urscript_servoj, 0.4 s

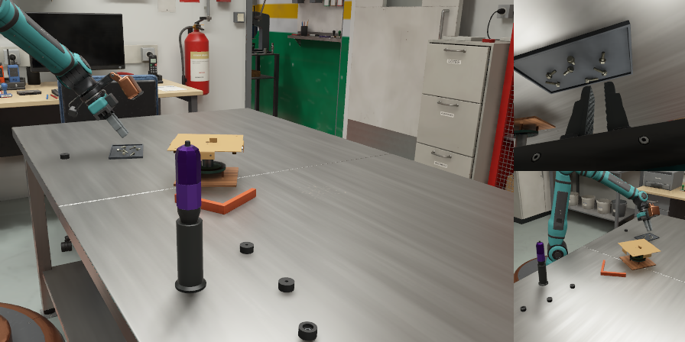R joints -47 3 116 -42 55 94, 574 375 56, 54 -23 -81, 39 92 0, 14. Base. Camera 155 -1115 398, 49 82 -29, 86 -51 2
servoj([-0.8245, 0.0556, 2.0310, -0.7393, 0.9659, 1.6345])
rq_move(222)
set_base([0.000, 0.000, 0.0000])

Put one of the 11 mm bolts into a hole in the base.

servoj([-0.7733, -0.0349, 2.1353, -0.7466, 0.6985, 1.3045])
